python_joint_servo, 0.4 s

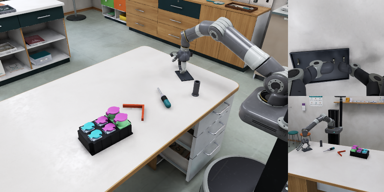R joints -2 60 -32 69 17 64 -12, 745 -191 28, 9 -2 -100, 76 -65 8, 8, tips 0 -17 157, 30 125 157, 0 15 160, -30 123 159. Torso joints 679. Base. Camera -129 1197 915, 55 -61 -57, -74 -67 1
arm.servo_j([-0.038, 1.039, -0.566, 1.211, 0.298, 1.123, -0.205])
arm.gripper.move(0.008)
arm.move_thumb(0.000, -0.017, 0.157)
arm.move_index(0.030, 0.125, 0.157)
arm.move_middle(0.000, 0.015, 0.160)
arm.move_ring(-0.030, 0.123, 0.159)
torso.move(0.679)
base.move(0.000, 0.000, 0.000)

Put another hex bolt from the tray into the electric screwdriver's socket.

arm.servo_j([-0.016, 1.023, -0.530, 1.222, 0.278, 1.115, -0.308])
arm.gripper.move(0.000)
arm.move_thumb(0.000, -0.013, 0.156)
arm.move_index(0.030, 0.120, 0.161)
arm.move_middle(0.000, 0.009, 0.158)
arm.move_ring(-0.030, 0.118, 0.163)
